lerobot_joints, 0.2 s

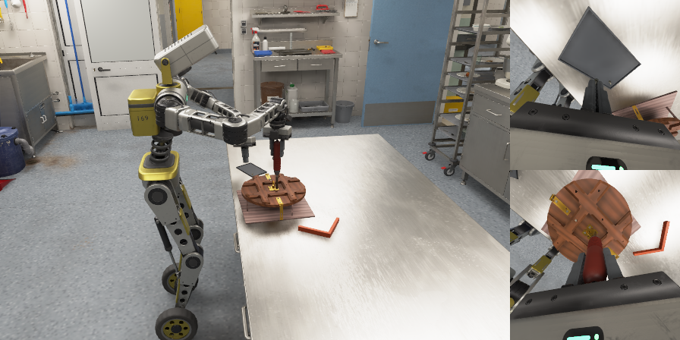R joints 84 39 -82 93 86 -95 -6, 479 -173 248, 0 0 -100, 87 -50 0, 31. L joints 41 56 -67 109 -112 68 104, 375 195 63, 3 -26 -96, 82 -54 18, 2. Torso joints 462. Base. Camera 214 -1779 926, 10 90 -42, 99 -11 -1
{"right_j1.pos": 84.5, "right_j2.pos": 38.8, "right_j3.pos": -82.2, "right_j4.pos": 93.1, "right_j5.pos": 85.8, "right_j6.pos": -94.5, "right_j7.pos": -6.3, "right_grip.pos": 28, "left_j1.pos": 41.0, "left_j2.pos": 55.5, "left_j3.pos": -67.4, "left_j4.pos": 108.8, "left_j5.pos": -112.1, "left_j6.pos": 67.6, "left_j7.pos": 103.5, "left_grip.pos": 2, "t1.pos": 462.0, "forward.pos": 0.0, "left.pos": 0.0, "turn_left.pos": 0.0}

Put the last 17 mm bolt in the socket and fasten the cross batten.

{"right_j1.pos": 83.9, "right_j2.pos": 38.9, "right_j3.pos": -82.4, "right_j4.pos": 93.1, "right_j5.pos": 85.5, "right_j6.pos": -93.8, "right_j7.pos": -6.4, "right_grip.pos": 0, "left_j1.pos": 41.3, "left_j2.pos": 55.8, "left_j3.pos": -67.8, "left_j4.pos": 105.8, "left_j5.pos": -102.8, "left_j6.pos": 60.1, "left_j7.pos": 78.6, "left_grip.pos": 0, "t1.pos": 462.2, "forward.pos": 0.0, "left.pos": 0.0, "turn_left.pos": 0.0}
